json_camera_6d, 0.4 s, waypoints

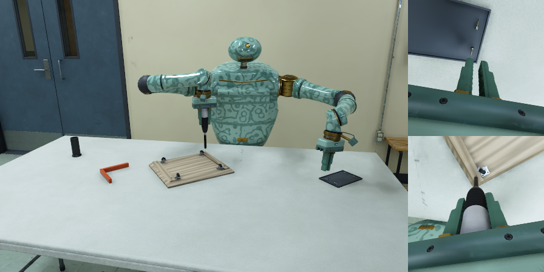R 4 -67 1507, 3 95 31, -98 8 -17, 31. L 498 129 1280, -11 97 24, -87 3 -49, 11. Base. Camera 578, -2 -95 -30
{"right": {"position": [0.004, -0.067, 1.507], "rotation": [0.183, 0.296, -0.937, -0.983, 0.080, -0.167], "gripper": 0.031}, "left": {"position": [0.498, 0.129, 1.280], "rotation": [0.484, 0.257, -0.836, -0.869, 0.026, -0.495], "gripper": 0.011}, "base": [0.000, 0.000, 0.000]}

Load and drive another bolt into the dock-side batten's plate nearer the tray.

{"right": {"position": [0.004, -0.067, 1.506], "rotation": [0.183, 0.296, -0.938, -0.983, 0.080, -0.166], "gripper": 0.001}, "left": {"position": [0.506, 0.144, 1.283], "rotation": [0.548, 0.243, -0.800, -0.833, 0.072, -0.548], "gripper": 0.011}, "base": [0.000, 0.000, 0.000]}
